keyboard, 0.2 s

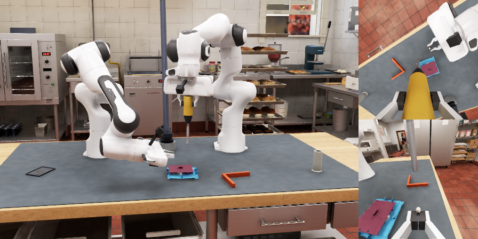R -33 464 1541, 95 19 24, 23 8 -97, 2. L 37 255 1559, -1 100 -1, -93 0 36, 37. Camera 612, 0 20 98, 100 0 0

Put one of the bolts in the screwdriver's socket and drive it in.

R> d35 w9 k3 q1 l2 x2 L> x10
